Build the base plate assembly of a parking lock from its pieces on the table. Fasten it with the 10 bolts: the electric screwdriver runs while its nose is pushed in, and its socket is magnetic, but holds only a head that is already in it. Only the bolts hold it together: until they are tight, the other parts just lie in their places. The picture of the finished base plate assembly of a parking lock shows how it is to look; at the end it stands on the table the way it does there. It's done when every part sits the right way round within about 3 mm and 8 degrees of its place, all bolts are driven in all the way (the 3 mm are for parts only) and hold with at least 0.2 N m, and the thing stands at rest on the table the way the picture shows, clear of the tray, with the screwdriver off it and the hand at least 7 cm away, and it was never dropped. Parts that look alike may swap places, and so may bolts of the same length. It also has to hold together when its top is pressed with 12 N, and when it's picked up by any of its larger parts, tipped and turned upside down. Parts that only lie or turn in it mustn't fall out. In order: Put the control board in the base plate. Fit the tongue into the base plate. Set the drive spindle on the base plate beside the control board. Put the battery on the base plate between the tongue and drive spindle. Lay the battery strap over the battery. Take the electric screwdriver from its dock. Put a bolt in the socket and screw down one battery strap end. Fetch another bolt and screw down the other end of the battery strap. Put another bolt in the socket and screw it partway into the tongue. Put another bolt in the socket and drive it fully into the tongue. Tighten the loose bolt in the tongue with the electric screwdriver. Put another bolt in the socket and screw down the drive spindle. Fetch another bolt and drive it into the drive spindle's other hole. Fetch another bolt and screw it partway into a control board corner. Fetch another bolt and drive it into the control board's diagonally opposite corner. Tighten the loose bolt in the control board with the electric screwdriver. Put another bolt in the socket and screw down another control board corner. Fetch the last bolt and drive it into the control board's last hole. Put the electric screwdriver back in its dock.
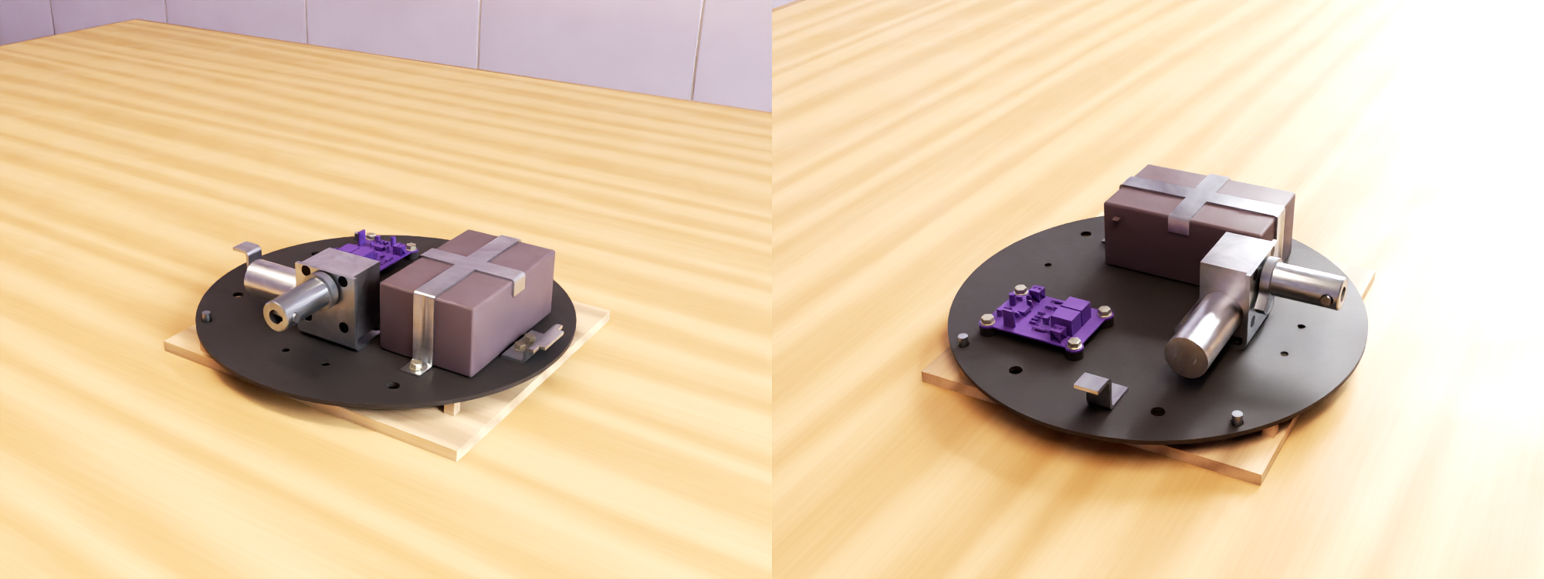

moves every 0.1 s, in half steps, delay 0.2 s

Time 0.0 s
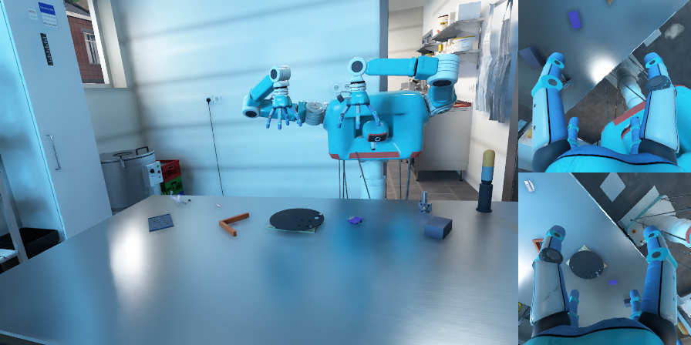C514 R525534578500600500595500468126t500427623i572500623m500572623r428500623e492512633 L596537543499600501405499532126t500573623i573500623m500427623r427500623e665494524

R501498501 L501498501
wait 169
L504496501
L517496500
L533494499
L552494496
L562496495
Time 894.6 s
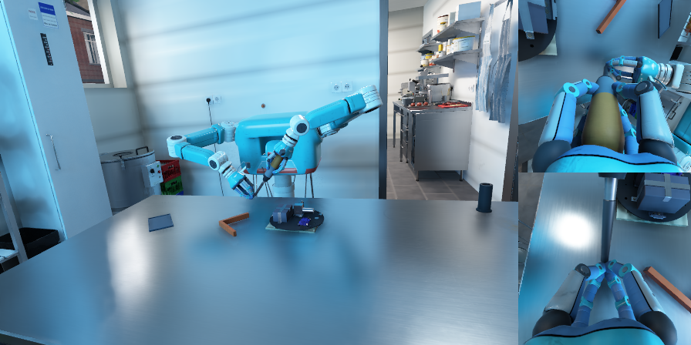C514 R484606561562575478428544445000t500496623i505500623m500506624r493500624e395551617 L508576553444581515437470428027t500522622i519500622m500482622r482500622e607513554

L500496503507488499500i458496458m501540466r539492469
L503496503477532508500i458496458r539492469
L503496503462552512500i458496458m501540465r539492469
L501496501459556515500i458496458r539492469
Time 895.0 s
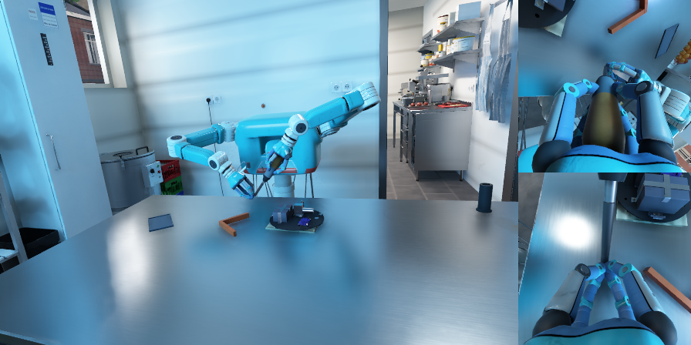C514 R484606561562575478428544446000t500496623i505500623m500506624r493500624e395551617 L508576553444581516436469429027t500522622i519500622m500482622r482500622e607512554

L501496501460556514500i458496458m501540466r539492469
L503496500460554514500i458496458m501540466r539492469
L503496500462554515500i458496458m501540466r539492469
L501496501462554515500i458496458m501540466r539492469
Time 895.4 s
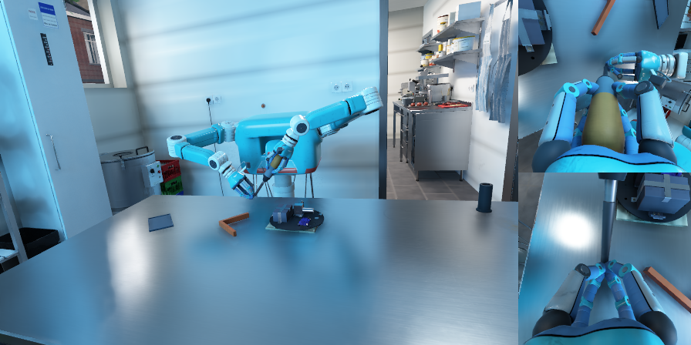C514 R484606561562575478428544446000t500496623i505500623m500506624r493500624e395551617 L509577553442580515420446474027t500522622i519500622m500482622r482500622e609517553

R499498501 L501496501460554514500i458496458m501540466r539492469e507516499
R497500503 L501496501460554514500i458496458m501540466r539492469
R496500504 L503496500460556514500i458496458m501540466r539492469
R496500504 L504494499460556514500i458496458m501540466r539492469
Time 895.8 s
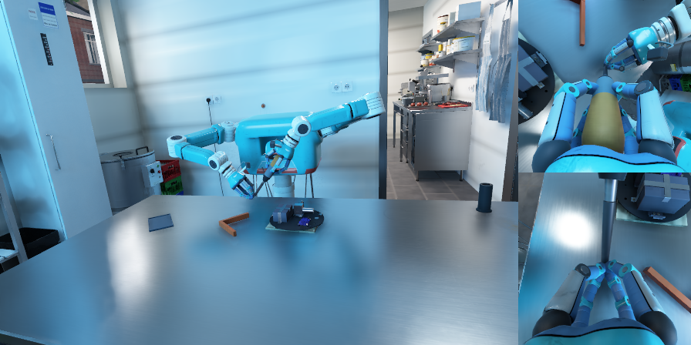C514 R483606561562575478428544446000t500496623i505500623m500506624r493500624e395552618 L508577553440578516425438524027t500522622i519500622m500482622r482500622e611521552

R494504506 L501494499462554515500i458496458r539492469
R491508506 L501494499462554515500i458496458r539492469
R491510506 L501496501465550512500i458496458m501540466r539492469e503514497
R489510506 L501496501469542511500i458496458m501540466r539492469
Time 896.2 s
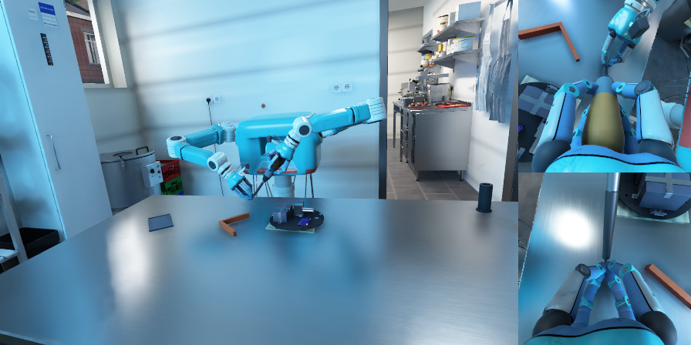C514 R482608562562575478428544446000t500496623i505500623m500506624r493500624e394553619 L509577552439577518451445568027t500522622i519500622m500482622r482500622e613527552

R480508508 L500496503482526507500i458496458r539492469
R474508511 Li458496458r539492469
R473502512 Li458496458r539492469
R474500511 Li458496458r539492469
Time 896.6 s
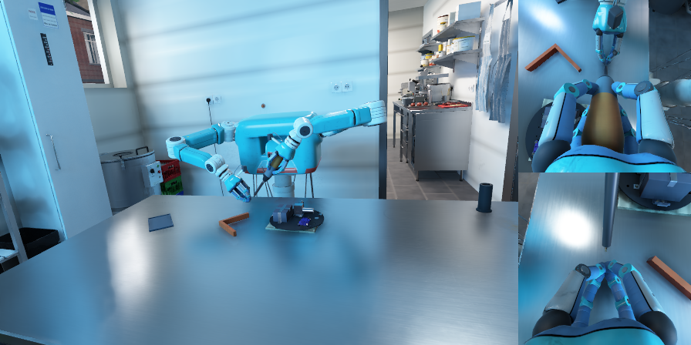C514 R477610564562575478428544446000t500496623i505500623m500506624r493500624e392553622 L508577552439577519465452580027t500522622i519500622m500482622r482500622e613528551

R484498507 Li458496458r539492469
Li458496458r539492469
Li458496458r539492469
Li458496458r539492469
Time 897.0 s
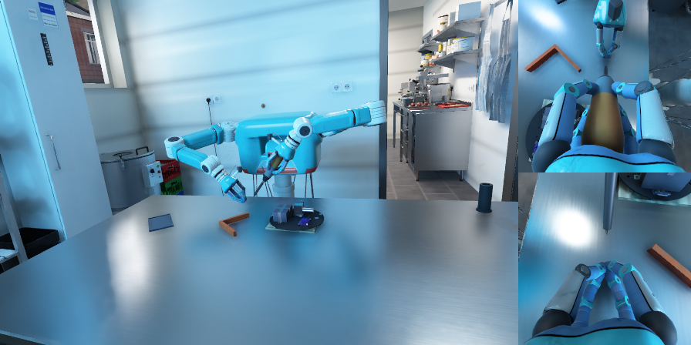C514 R474610565562575478428544446000t500496623i505500623m500506624r493500624e390554625 L508577552439577519465452580027t500522622i519500622m500482622r482500622e613528551

Li458496459r539492469
Li458496459r539492469
Li458496458r539492469
Li458496458r539492469
Li458496459r539492469
Li458496459r539492469
Li458496459r539492469
Li458496459r539492469
Li458496458r539492469
Li458496458r539492469
Li458496459r539492469
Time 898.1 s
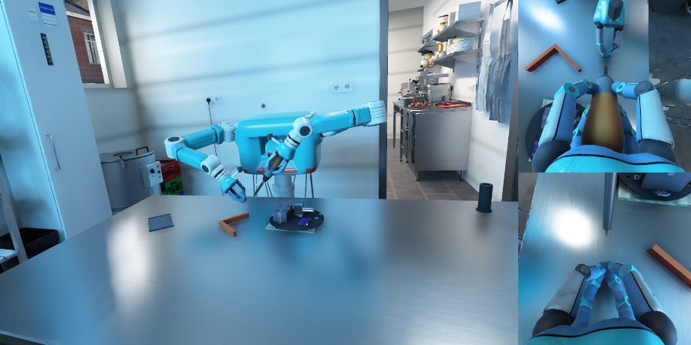C514 R474610565562575478428544446000t500496623i505500623m500506624r493500624e390554625 L508577552439577519465452580027t500522622i519500622m500482622r482500622e613528551

Li458496459r539492469
Li458496458r539492469
Li458496458r539492469
Li458496458r539492469
Li458496458r539492469
Li458496458r539492469
Li458496458r539492469
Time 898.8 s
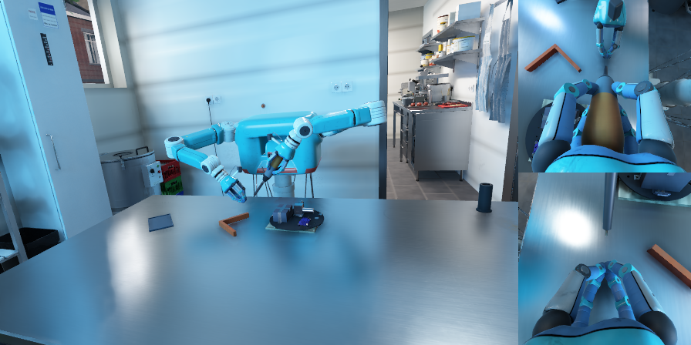C514 R474610565562575478428544446000t500496623i505500623m500506624r493500624e390554625 L508577552439577519465452580027t500522622i519500622m500482622r482500622e613528551

Li458496458r539492469
Li458496458r539492469
Li458496458r539492469
L501494501i458496459r539492469
R491492506t500509494i485500490m500482488r517500489 L509486497499500499500i458496459r539492469
R477484511501500504500t500504497i493500496m500491494r509500495 L517476492499496496500i458496459m501540465r539492469
R459476518504500513500t500490500i508500500m500507498r494500499 L523464475499486487500i458496458r539492469
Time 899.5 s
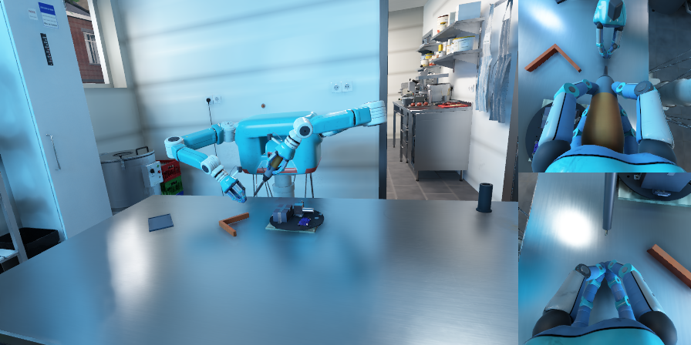C514 R473610565562575478428544446000t500496623i505500623m500506624r493500624e390553625 L509576551439577519464452580027t500522622i519500622m500482622r482500622e613528551

R443472522507500521500i507500500m500506499r495500499 L527458454499476479500i458496459r539492469
R430470526510500530500t500490500i509500500m500508499r492500499 L533456440499468470500i458496459m501540466r539492469
R425468532512500535500t500494501i506500501m500505501r495500501 L539458431499464465500i458496459r539492469
R423466533514500537500t500492500i510500500m500510500r491500500 L540466424499460462500i458496459r539492469
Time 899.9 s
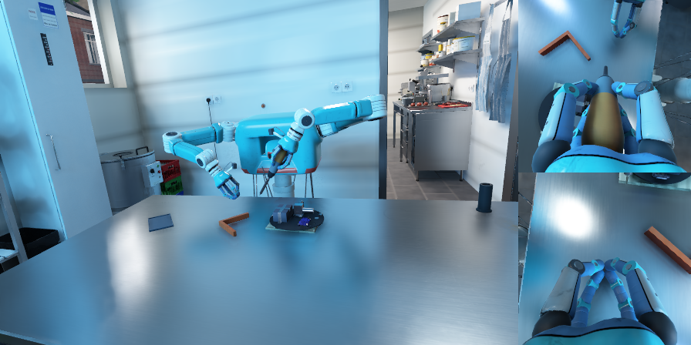C514 R459604570547587483421533448013t500486623i513500623m500513623r487500622e386545630 L517568540452588508441462571027t500522622i519500622m500482622r482500622e613521553

R423466533512500535500i506500500m500506500r494500500 L540480421498458460500i458496459r539492469
R423464533512500535500t500491500i510500500m500510500r490500500e496448521 L540490418496458459500i458496459m501540465r539492469e449468499
R420462533514500537500t500495500i505500500m500505500r495500500 L542494417496458459500i458496459r539492469
R428464529512500533500t500492500i510500500m500510500r490500500 L535506432498464466500i458496459r539492469
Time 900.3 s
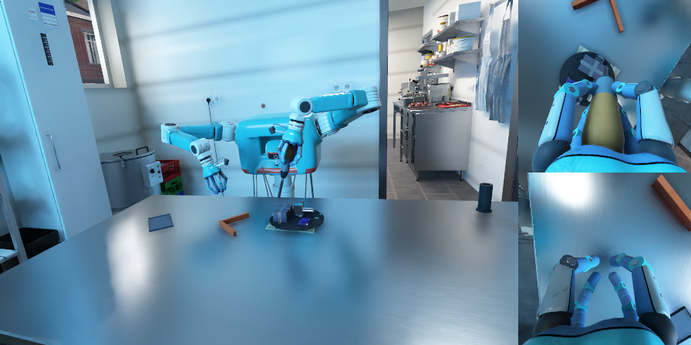C514 R441597577522597492415515450031t500477623i521500623m500521623r479500623e384533636 L526565521480598496414485548027t500522622i519500622m500482622r482500622e605513553

R438470525511500528500t500496500i504500500m500504500r496500500 L525524451499474476500i458496459r539492469
R452478519508500523500t500491500i510500500m500510500r490500500 L514534472499486484500i458496459r539492469
R467484512505500517500t500491500i510500500m500510500r490500500 L506536489i458496459r539492469
R483492508t500492500i509500500m500509500 L503530497i458496459r539492469
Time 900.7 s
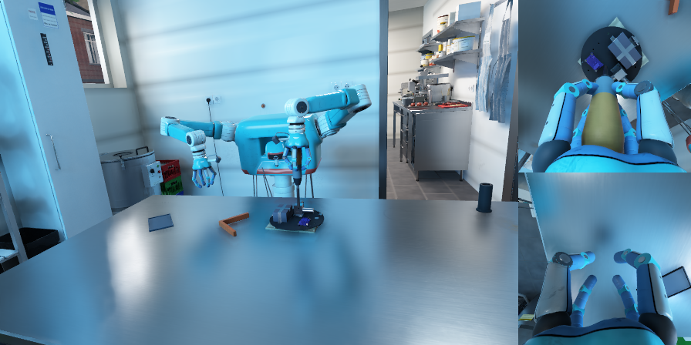C514 R429592582504600498413503451043t500471623i528500623m500528623r472500623e384527639 L532570512497600494406499533027t500522622i519500622m500482622r482500622e596513551

L501520499i458496459r539492469
L501508499i458496459r539492469
L501500501i458496459r539492469
Li458496459r539492469
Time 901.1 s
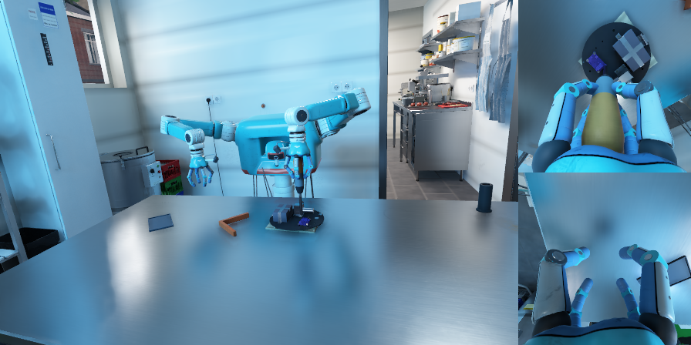C514 R426592583500600500413500451059t500463623i536500623m500536623r464500623e384526640 L532576511497600493406500533027t500522622i519500622m500482622r482500622e596516550

R501496501 Li458496459r539492469
Li458496459r539492469
Li458496459r539492469
Li458496459r539492469
Li458496459r539492469
Li458496459r539492469
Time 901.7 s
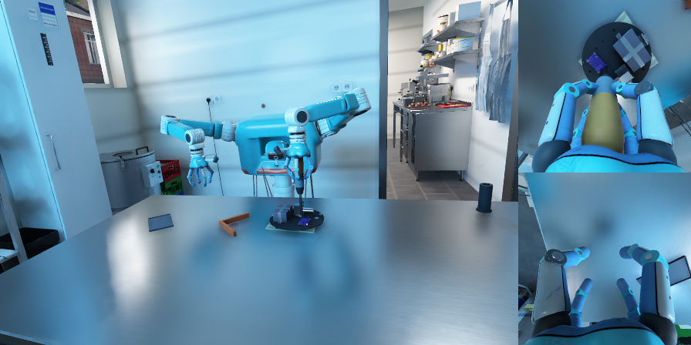C514 R427592582500600500413500451060t500463623i536500623m500536623r464500623e384526640 L532576511497600493406500533027t500522622i519500622m500482622r482500622e596516550

Li458496459r539492469
Li458496459r539492469
Li458496459r539492469
Li458496459r539492469
Li458496459r539492469
Li458496459r539492469
Li458496459r539492469
Li458496459r539492469
Li458496459r539492469
Li458496459r539492469
Li458496459r539492469
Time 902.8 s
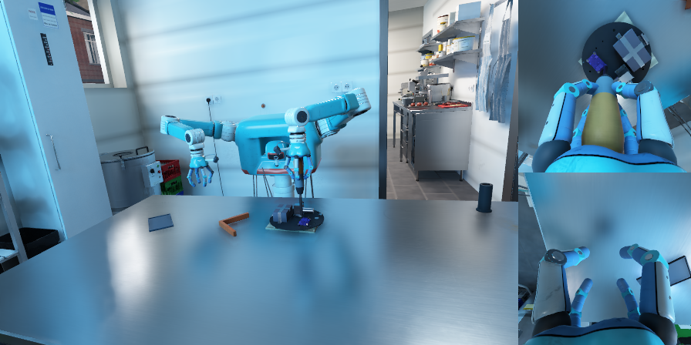C514 R427592582500600500413500451060t500463623i536500623m500536623r464500623e384526640 L532576511497600493406500533027t500522622i519500622m500482622r482500622e596516550

Li458496459r539492469
Li458496459r539492469
Li458496459r539492469
Li458496459r539492469
Li458496459r539492469
Li458496459r539492469
Li458496459r539492469
Li458496459r539492469
Li458496459r539492469
Li458496459r539492469
L500496503i458496459r539492469
L500498503i458496459r539492469
Li458496459r539492469
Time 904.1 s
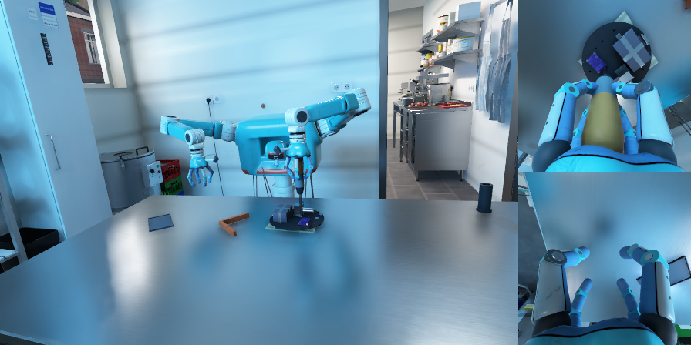C514 R427592582500600500413500451060t500463623i536500623m500536623r464500623e384526640 L532576511497600493406500533027t500522622i519500622m500482622r482500622e596516550

L501498501i458496459r539492469
L500498500i458496459r539492469
L500498500i458496459r539492469
L501498501i458496459r539492469
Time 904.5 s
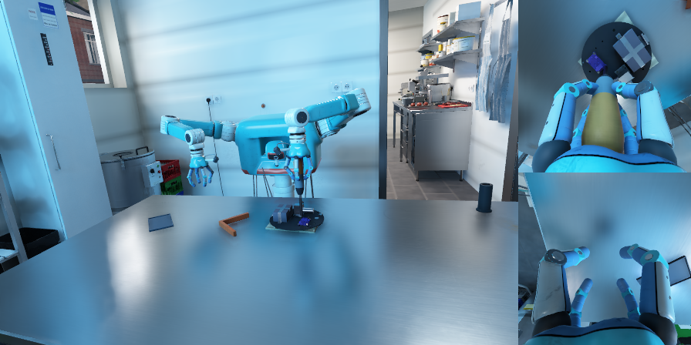C514 R427592582500600500413500451060t500463623i536500623m500536623r464500623e384526640 L532577511497600493406500533027t500522622i519500622m500482622r482500622e596516550

L500498503i458496459r539492469
L500498503i458496459r539492469
L501498501i458496459r539492469
L501498501i458496459r539492469
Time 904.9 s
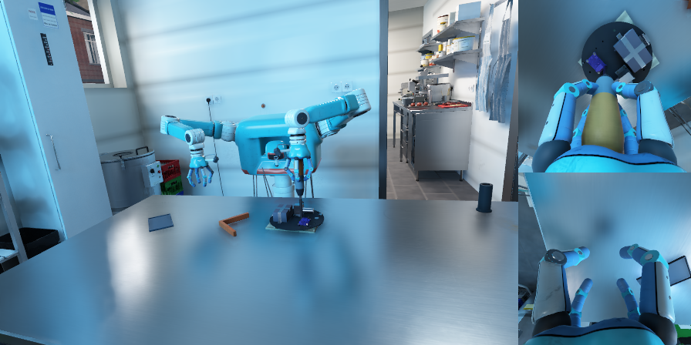C514 R427592582500600500413500451060t500463623i536500623m500536623r464500623e384526640 L532577511497600493406500533027t500522622i519500622m500482622r482500622e596517550

Li458496459r539492469
Li458496459r539492469
Li458496459r539492469
Li458496459r539492469
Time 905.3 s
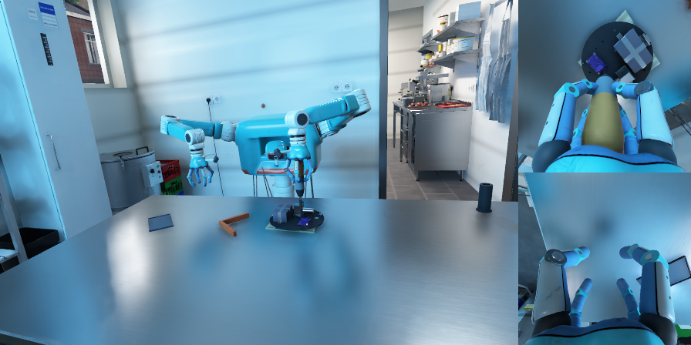C514 R427592582500600500413500451060t500463623i536500623m500536623r464500623e384526640 L532578511497600493406500533027t500522622i519500622m500482622r482500622e596517550

Li458496459m501541464r539492469
Li458496459r539492469
Li458496459r539492469
Li458496459m501540465r539492469
Lt500471481i458496459r539492469
Li458496459r539492469
Li458496459r539492469
Li458496459r539492469
Li458496459r539492469
Li458496459r539492469
Li458496459r539492469
Li458496459r539492469
Li458496459r539492469
Li458496459r539492469
Li458496459r539492469
Li458496459r539492469
Li458496459r539492469
Li458496459r539492469
Li458496459r539492469
Li458496459r539492469
Li458496459r539492469
Li458496459r539492469
Li458496459r539492469
Li458496459r539492469
Li458496459r539492469
Li458496459r539492469
L500498503i458496459r539492469
L500500503i458496459r539492469
L501502501i458496459r539492469
L501502501i458496459r539492469
L501506501i458496459r539492469
L501508501i458496460r539492470
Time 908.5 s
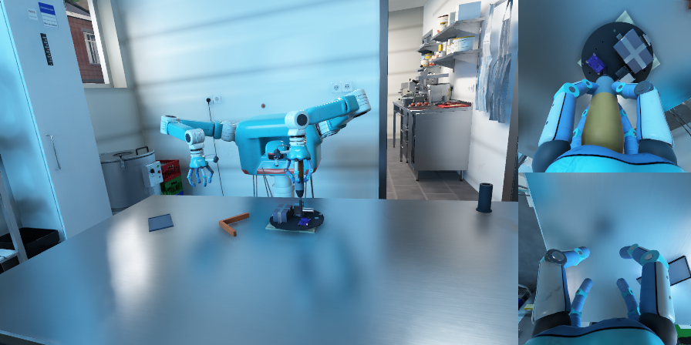C514 R427592583500600500413500451060t500463623i536500623m500536623r464500623e384526640 L532579511497600493406499533027t500522622i519500622m500482622r482500622e596517550

L501508501i458496460r539492469
Li458496460r539492469
Li458496459r539492469
Li458496459r539492469
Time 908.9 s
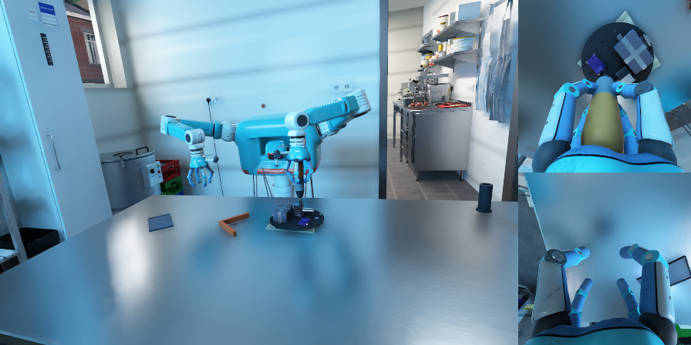C514 R427592583500600500413500451060t500463623i536500623m500536623r464500623e384527640 L532579511497600493406499533027t500522622i519500622m500482622r482500622e596518550

Li458496459r539492469
L503506503i458496460r539492469
Li458496460r539492469
Li458496460r539492469
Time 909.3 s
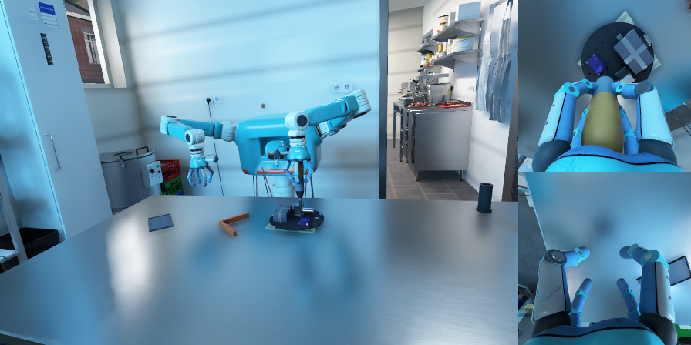C514 R427592583500600500413500451060t500463623i536500623m500536623r464500623e384527640 L532579511497600493406499533027t500522622i519500622m500482622r482500622e596518550

Li458496460r539492469
Li458496460r539492470
Li458496460r539492470
Li458496460r539492470
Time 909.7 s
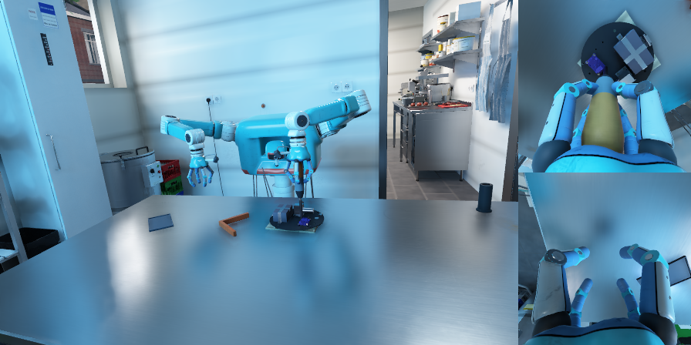C514 R427592583500600500413500451060t500463623i536500623m500536623r464500623e384527640 L532579511497600493406499533027t500522622i519500622m500482622r482500622e596518550

Li458496460r539492469
Li458496460r539492469
Li458496460r539492470
Li458496460r539492470
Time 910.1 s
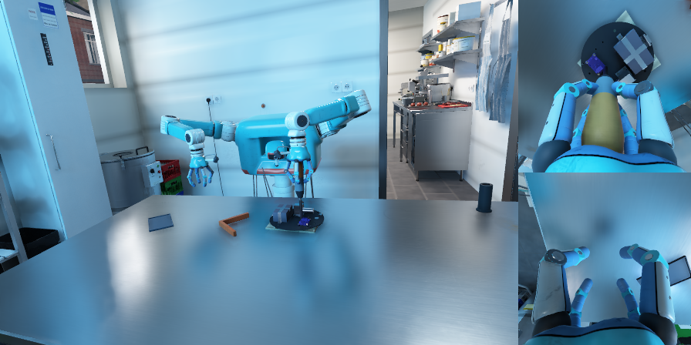C514 R427592583500600500413500451060t500463623i536500623m500536623r464500623e384527640 L532579511497600493406499533027t500522622i519500622m500482622r482500622e596518550

L501504501i458496460r539492470
Li458496460r539492470
Li458496460r539492469
Li458496460r539492469
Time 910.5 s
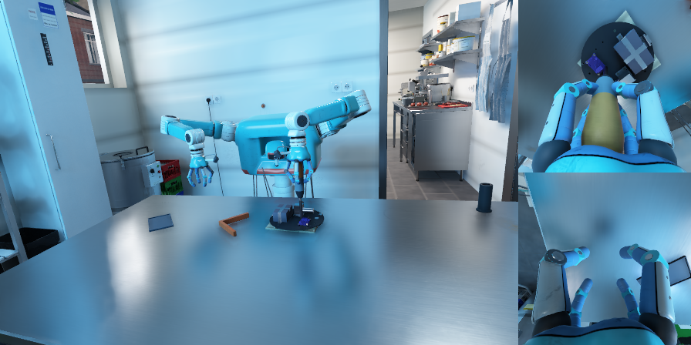C514 R427592583500600500413500451060t500463623i536500623m500536623r464500623e384527640 L532579511497600493406499533027t500522622i519500622m500482622r482500622e596518550

Li458496460r539492470
Li458496460r539492470
Li458496460r539492470
Li458496460r539492470
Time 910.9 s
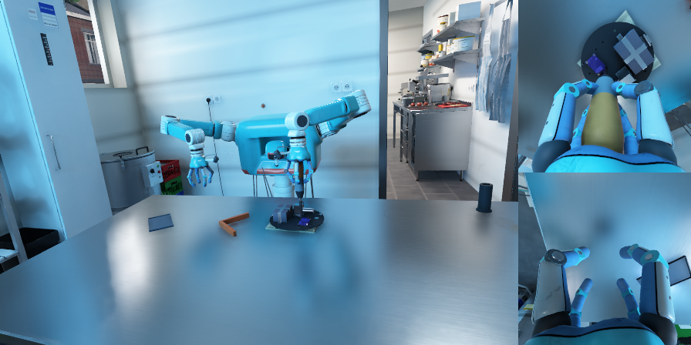C514 R427592583500600500413500451060t500463623i536500623m500536623r464500623e384527640 L532579511497600493406499533027t500522622i519500622m500482622r482500622e596518550

Li458496460r539492470
Li458496460r539492470
Li458496460r539492470
Li458496460r539492470
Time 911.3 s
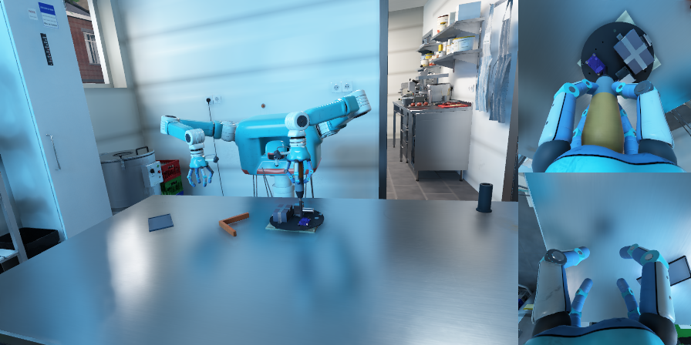C514 R427592583500600500413500451060t500463623i536500623m500536623r464500623e384527640 L532580511497600493406499533027t500522622i519500622m500482622r482500622e596518550

Li458496460r539492470
Li458496460r539492470
Li458496460r539492469
Li458496460r539492469
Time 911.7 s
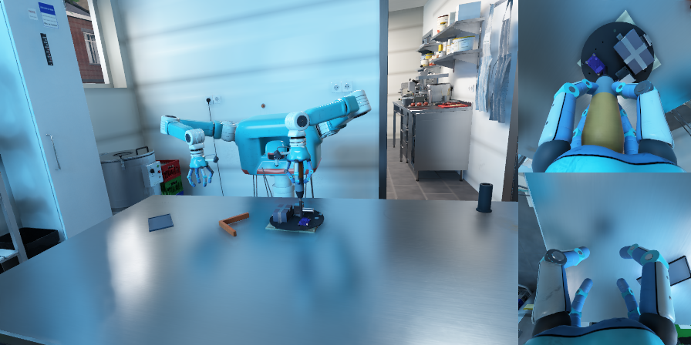C514 R427592583500600500413500451060t500463623i536500623m500536623r464500623e384527640 L532580511497600493406499533027t500522622i519500622m500482622r482500622e596518550

Li458496460r539492469
Li458496460r539492470
Li458496460r539492470
Li458496460r539492469
Li458496460r539492469
Li458496460r539492469
Li458496460r539492470
Li458496460r539492470
L501504501i458496460r539492469
Li458496460r539492469
Li458496460r539492469
Li458496460r539492469
Li458496460r539492469
L501504504i458496460r539492469
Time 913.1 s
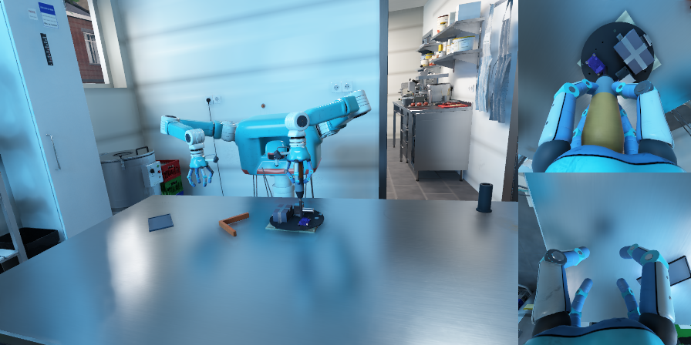C514 R427592583500600500413500451060t500463623i536500623m500536623r464500623e384527640 L532580511497600493406499533027t500522622i519500622m500482622r482500622e596518550

Li458496460r539492469
L503504503i458496460r539492469
Li458496460m501540464r539492469
Li458496460r539492469
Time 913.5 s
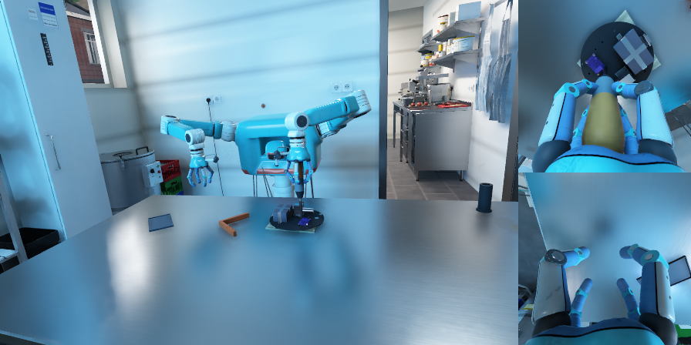C514 R427592583500600500413500451060t500463623i536500623m500536623r464500623e384527640 L532580511497600493406499533027t500522622i519500622m500482622r482500622e596518550

L501506501i458496460m501541463r539492469
Li458496460m501540464r539492469
Li458496460m501539468r539492469
Li458496460m501539468r539492469
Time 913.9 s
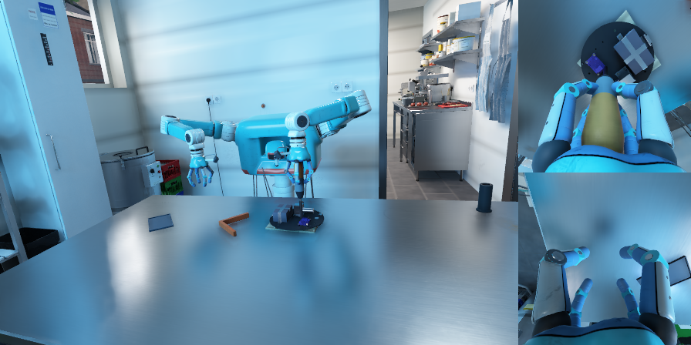C514 R427592583500600500413500451060t500463623i536500623m500536623r464500623e384527640 L532580511497600493406499533027t500522622i519500622m500482622r482500622e596518550

Li458496460m501539467r539492470
Li458496460m501540466r539492470
Li458496460m501540466r539492469
Li458496460m501540466r539492469
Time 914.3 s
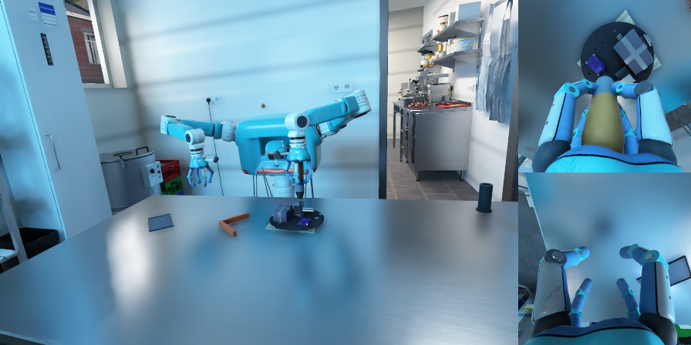C514 R427592583500600500413500451060t500463623i536500623m500536623r464500623e384527640 L532580511497600493406499533027t500522622i519500622m500482622r482500622e596518550

Li458496460m501539467r539492470
Li458496460m501539467r539492470
L503506500i458496460m501540466r539492469
Li458496460m501540466r539492469
Li458496460r539492469
Li458496460m501539467r539492469
Li458496460m501539467r539492469
Li458496460r539492469
Li458496460m501540466r539492469
Li458496460m501540466r539492469
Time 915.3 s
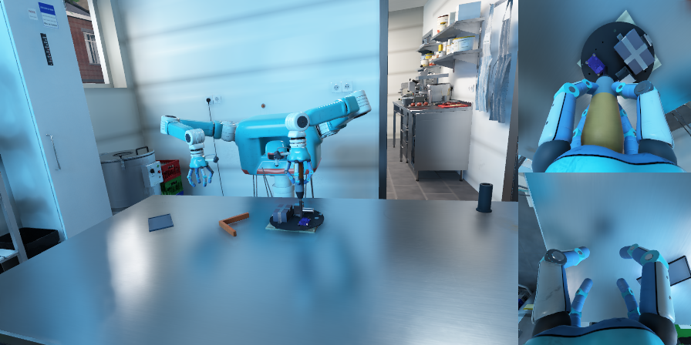C514 R427592583500600500413500451060t500463623i536500623m500536623r464500623e384527640 L532580511497600493406499533027t500522622i519500622m500482622r482500622e596518550

Li458496460r539492469
Li458496460m501539467r539492470
Li458496460m501539467r539492470
Li458496460r539492469
Li458496460m501540466r539492469
Li458496460m501540466r539492469
Li458496460r539492469
Li458496460m501539467r539492470
Li458496460m501539467r539492470
Li458496460r539492469
Li458496460m501540466r539492469
Li458496460m501540466r539492469
Li458496460r539492469
Li458496460m501539467r539492470
Li458496460m501539467r539492470
Li458496460m501540466r539492469
Li458496460m501540466r539492469
Li458496460m501540466r539492469
Li458496460m501539467r539492470
Li458496460m501539467r539492470
Li458496460m501540466r539492469
Li458496460m501540466r539492469
Li458496460m501540466r539492469
Li458496460m501539467r539492470
Li458496460m501539467r539492470
Li458496460m501540466r539492469
Li458496460m501540466r539492470
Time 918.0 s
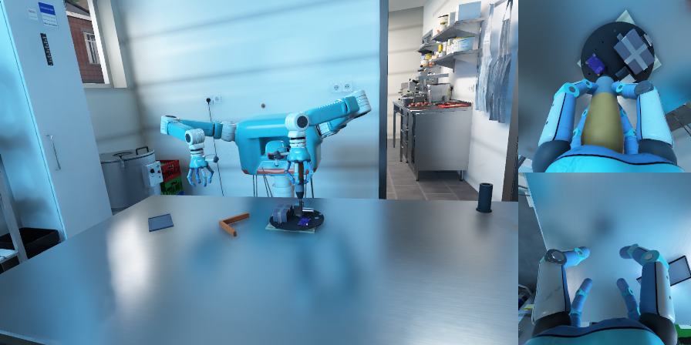C514 R427592583500600500413500451060t500463623i536500623m500536623r464500623e384527640 L532580511497600493406499533027t500522622i519500622m500482622r482500622e596518550

Li458496460m501540466r539492469
Li458496460m501539467r539492470
Li458496460m501539467r539492470
Li458496460m501540466r539492469
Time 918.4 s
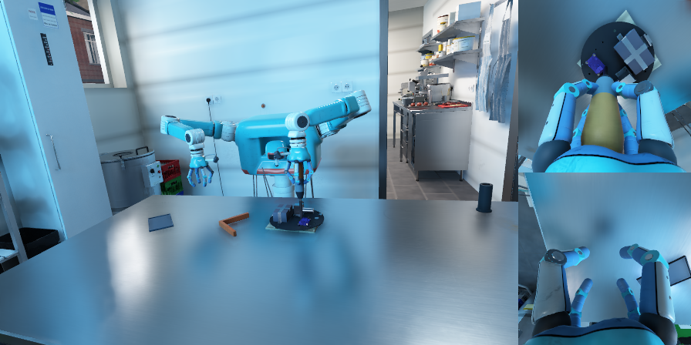C514 R427592583500600500413500451060t500463623i536500623m500536623r464500623e384527640 L532580511497600493406499533027t500522622i519500622m500482622r482500622e596518550

Li458496460m501540466r539492470
Li458496460m501540466r539492469
Li458496460m501539467r539492470
Li458496460m501539467r539492470
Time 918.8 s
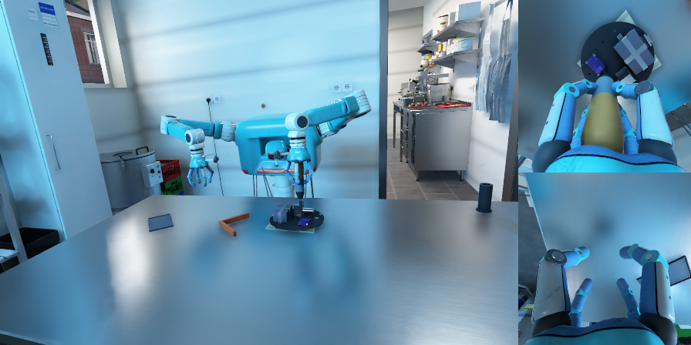C514 R427592583500600500413500451060t500463623i536500623m500536623r464500623e384527640 L532580511497600493406499533027t500522622i519500622m500482622r482500622e596518550

Li458496460m501540466r539492469
Li458496460m501540466r539492470
Li458496460m501540466r539492469
Li458496460r539492470
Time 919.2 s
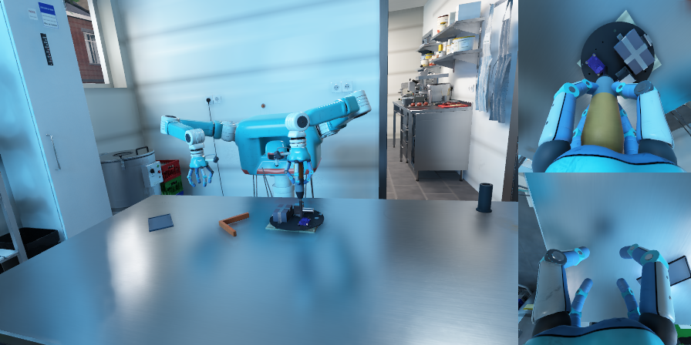C514 R427592583500600500413500451060t500463623i536500623m500536623r464500623e384527640 L532580511497600493406499533027t500522622i519500622m500482622r482500622e596518550

L503500503i458496460r539492470
L503490503i458496460r539492470
L500478503i458496460m501540466r539492469
L499466504i458496460m501540465r539492469
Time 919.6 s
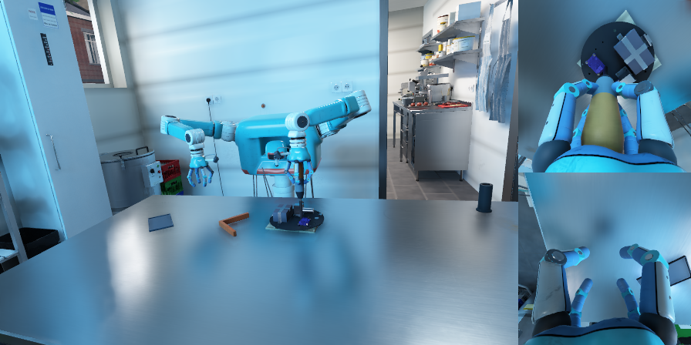C514 R427592583500600500413500451060t500463623i536500623m500536623r464500623e384527640 L532579511497600493406499533027t500522622i519500622m500482622r482500622e596518550

L497450506t500472482i458496460m501541464r539492469
L500448508i458496460m501540464r539492469
L501454507i458496460m501540465r539492469e500476508
L501464507i458496460m501540465r539492469
